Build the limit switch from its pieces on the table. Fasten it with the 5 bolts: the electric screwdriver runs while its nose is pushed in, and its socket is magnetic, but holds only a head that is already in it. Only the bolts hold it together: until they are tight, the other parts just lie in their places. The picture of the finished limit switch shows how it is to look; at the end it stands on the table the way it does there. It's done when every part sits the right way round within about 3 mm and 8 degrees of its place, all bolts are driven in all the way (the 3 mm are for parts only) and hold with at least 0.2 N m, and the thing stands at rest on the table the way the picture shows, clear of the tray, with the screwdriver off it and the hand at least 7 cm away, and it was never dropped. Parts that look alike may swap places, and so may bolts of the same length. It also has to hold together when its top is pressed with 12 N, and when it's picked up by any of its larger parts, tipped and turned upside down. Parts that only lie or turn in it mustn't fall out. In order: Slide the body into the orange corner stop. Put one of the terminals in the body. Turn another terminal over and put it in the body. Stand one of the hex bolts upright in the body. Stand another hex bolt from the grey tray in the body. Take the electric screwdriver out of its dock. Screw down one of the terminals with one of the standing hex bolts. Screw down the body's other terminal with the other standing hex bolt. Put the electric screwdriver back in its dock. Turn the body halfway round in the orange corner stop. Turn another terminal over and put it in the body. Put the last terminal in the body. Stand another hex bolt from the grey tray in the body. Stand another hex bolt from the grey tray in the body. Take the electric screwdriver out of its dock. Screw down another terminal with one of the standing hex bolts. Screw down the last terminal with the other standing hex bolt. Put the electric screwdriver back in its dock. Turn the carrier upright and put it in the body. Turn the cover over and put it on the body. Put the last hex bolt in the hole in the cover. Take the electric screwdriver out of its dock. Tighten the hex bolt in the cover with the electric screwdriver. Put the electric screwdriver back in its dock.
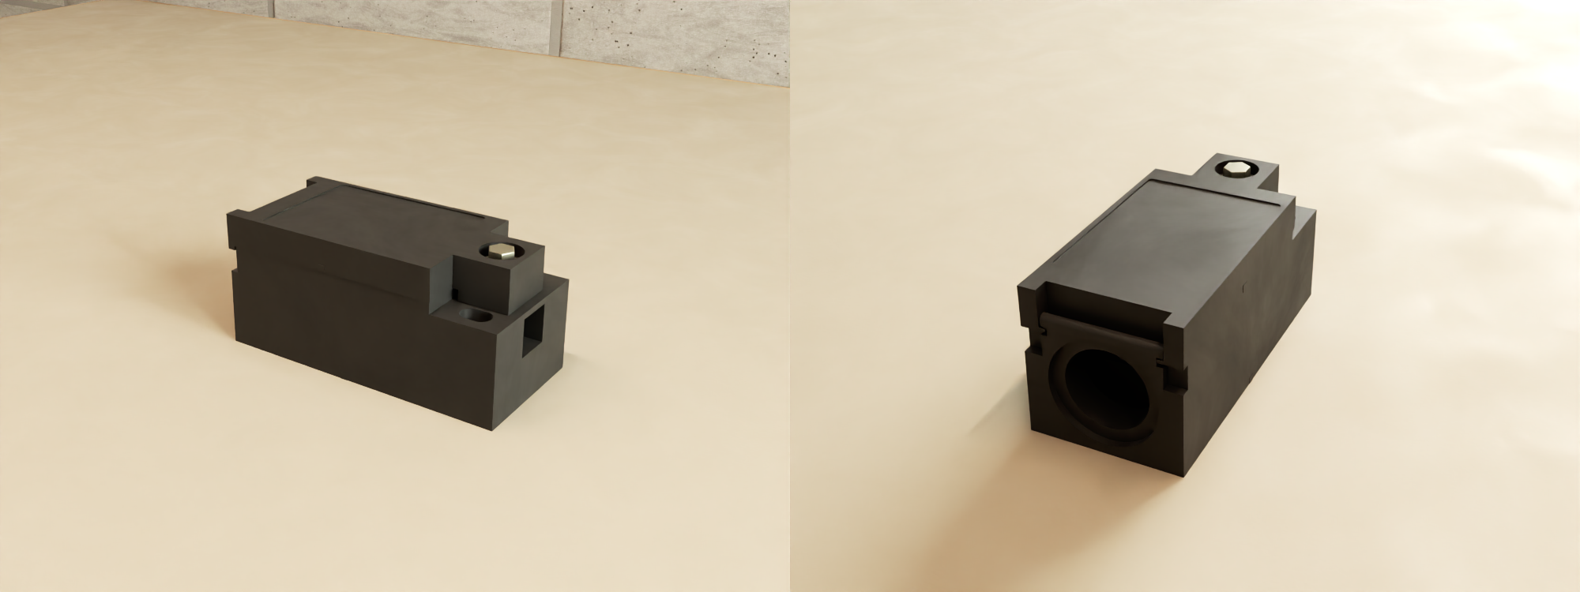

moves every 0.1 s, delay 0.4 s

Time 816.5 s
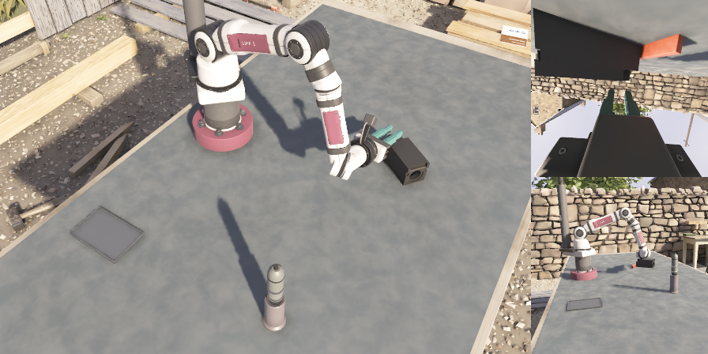C547 R590697477565524572426500567019

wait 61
R499500499
R497500495498498500500
R495500490495496500500
R490500481490493500500
R484500471486490501540
R479501461482489503500
R475502453480489504500
R473503449479490505500
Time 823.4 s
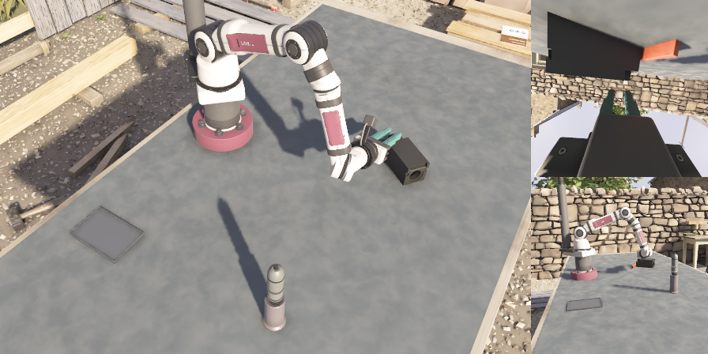C547 R588697474562527573423503564019

R473504448479492506500
R473503448480493507500
R472502449481495508500
R472500449481496508500
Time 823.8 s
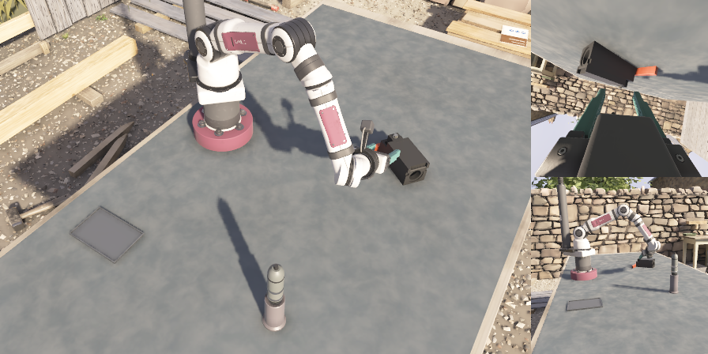C547 R579697456549548572414515549058

R472498449481497508500
R471496449482498508500
R470494450483499508500
R469492450483499509500
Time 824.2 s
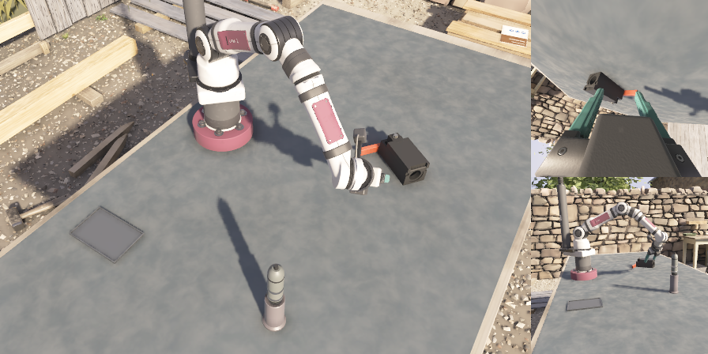C547 R567698434538571559409518536059

R468490450483500509500
R468487451483501509500
R468484452484501509500
R467482455484501509500
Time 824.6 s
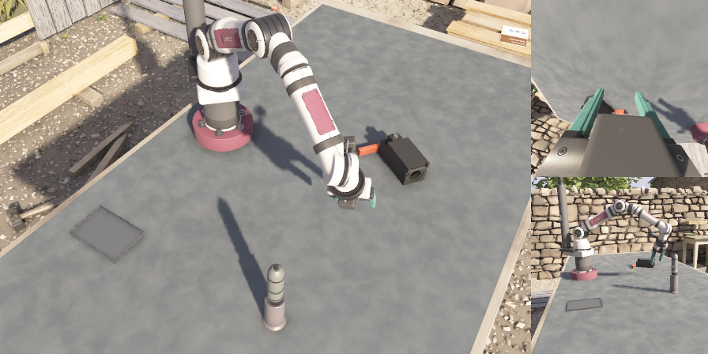C547 R554696413528587540406516529059

R466480457484502509500
R465479458485503509500
R464478459485503509500
R465476461485503509500
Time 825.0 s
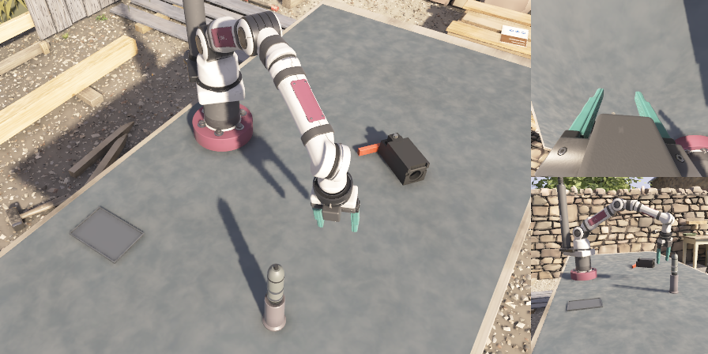C547 R541690392516597519404511527059

R466473462486503509500
R469475467487503508500
R472478473489503507500
R479483481492503506500
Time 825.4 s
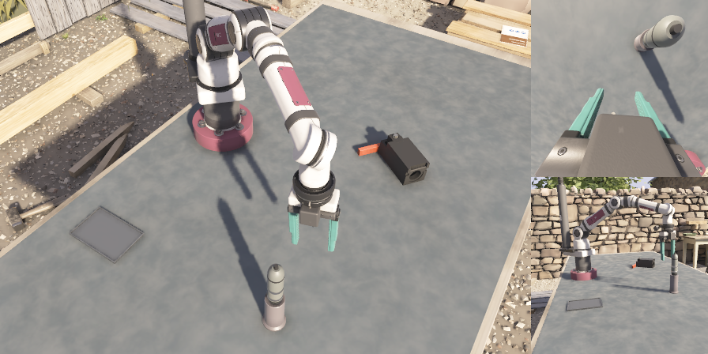C547 R526681375505600497404505529059

R486488487494502504500
R493494493
hold
hold
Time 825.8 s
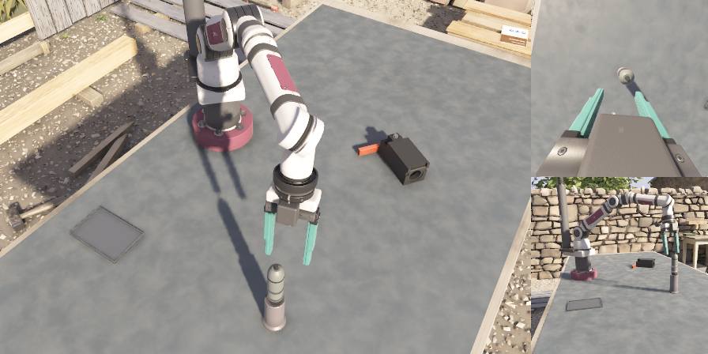C547 R513670362494598481406500533059

hold
hold
hold
hold
hold
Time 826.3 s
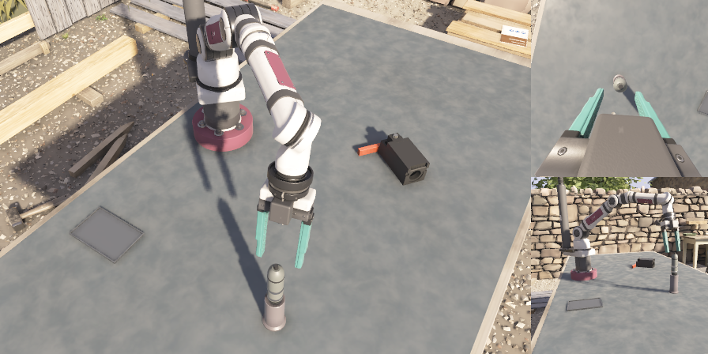C547 R511668360491597477406499534059

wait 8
R500502500
R498516495
R496542488
R494560486
R495551490
R498526495
hold
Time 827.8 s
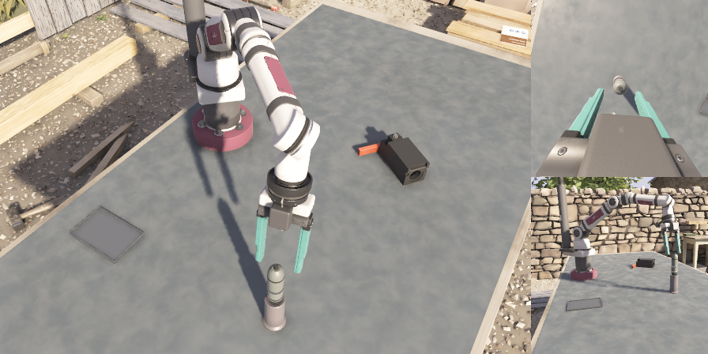C547 R510673358491597477406499534059

R500501500
hold
hold
hold
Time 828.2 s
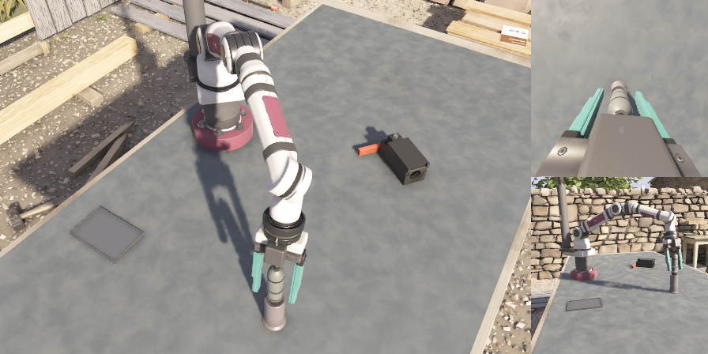C547 R508690355491597477406499534059

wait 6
R500500500500500500460
R500500500500500500460
R500500500500500500460
R500500500500500500460
R500500500500500500466
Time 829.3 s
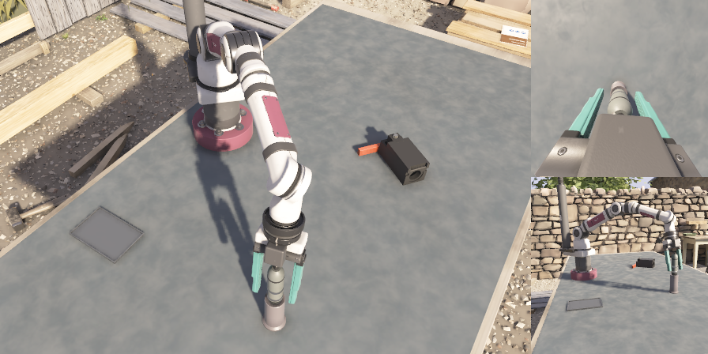C547 R508690355491597477406499534059

hold
hold
hold
hold
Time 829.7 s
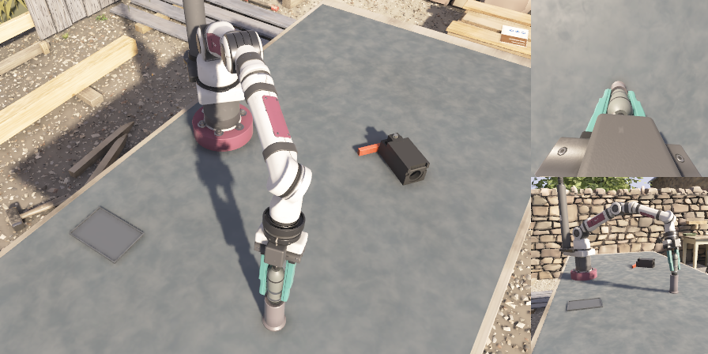C547 R508690355491597477406499534030

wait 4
R500499500
R500496500
R500490500
R500484500
R500477500
R500469500
R502464500
R505464500500501500500
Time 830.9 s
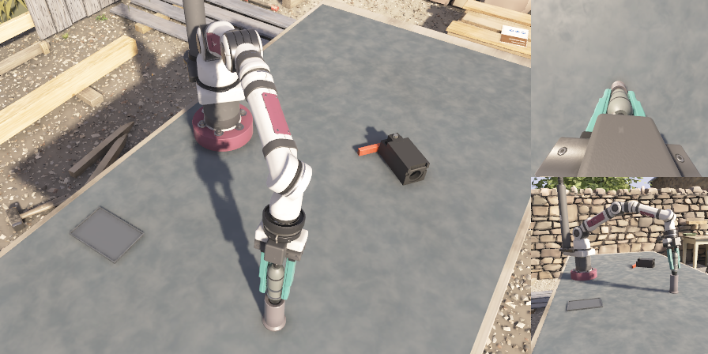C547 R508688355491597477406500534030

R510468503501503500500
R519477509501505499500
R531487515501506496500
R538494520502508495500
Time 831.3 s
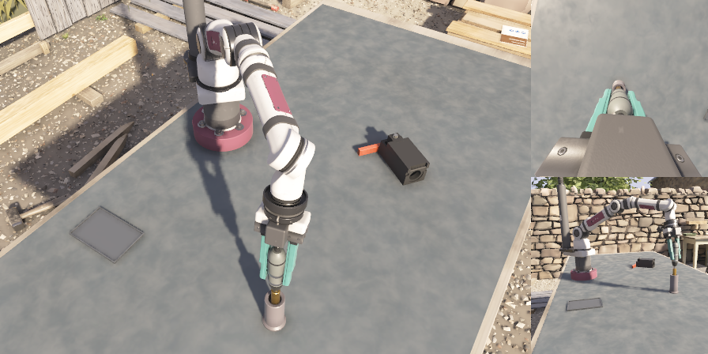C547 R509674355491597477406500534030

R543499525503510496500
R545501529503511497500
R545502532503511497500
R545502533503511497500
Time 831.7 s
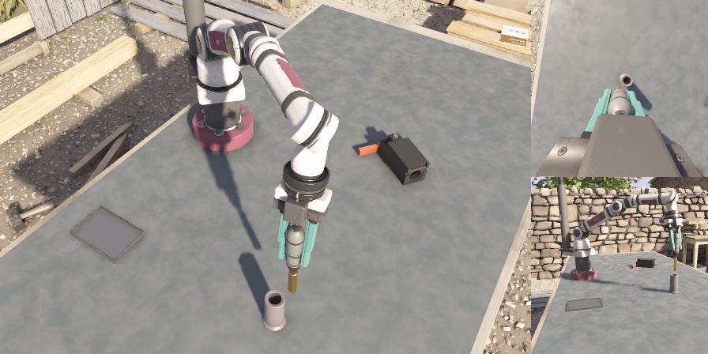C547 R518666360492597479409501541030

R544502534503512498500
R541501536503512498500
R539501538503512498500
R536502540503512499500
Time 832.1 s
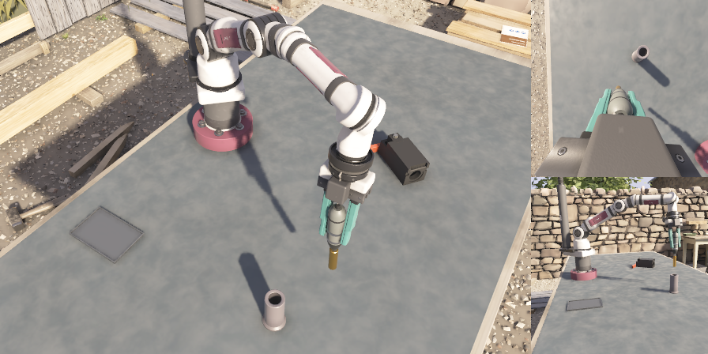C547 R537667372493598484417503556030

R535503541503512499500
R533503543503512499500
R531502545503512500500
R530502545503512501500
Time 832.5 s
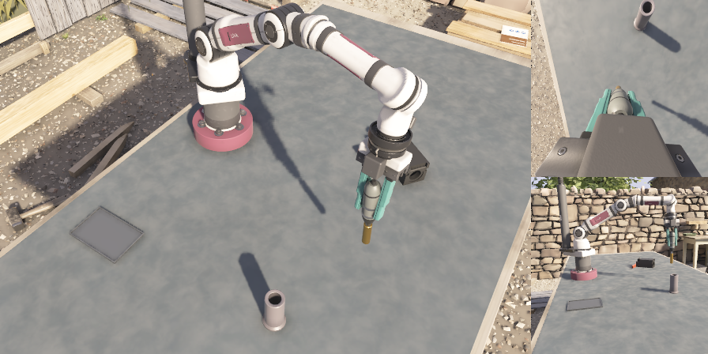C547 R555668387493599489428503570030

R529502545503512501500
R526502546502512501500
R523502547502513501500
R521501548501513502500
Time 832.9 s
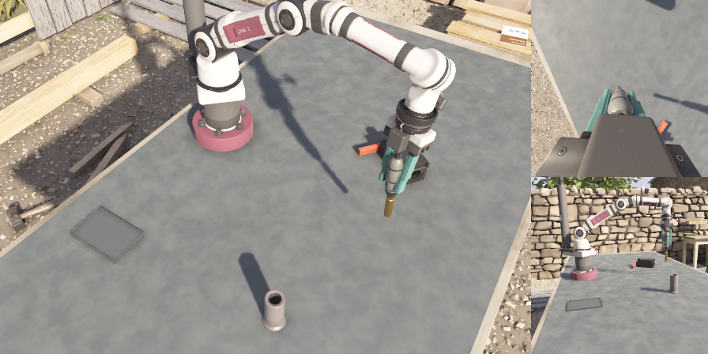C547 R569669406491599493442500581030

R520500551501513502500
R517499552501512503500
R513498552501513503500
R510498551500513503500
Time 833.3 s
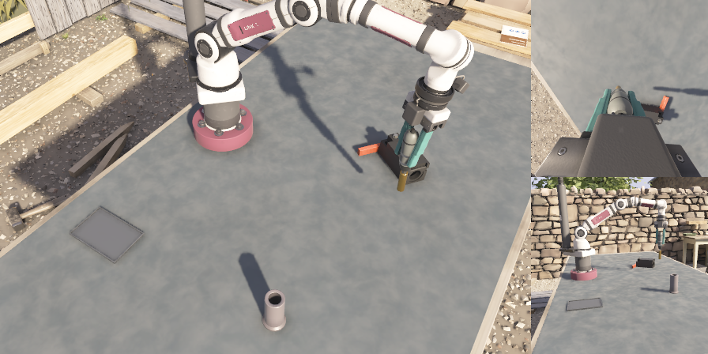C547 R579670426489599498458497591030

R508499552499513503500
R507501552499513504500
R506501549499512504500
R504501543499511504500
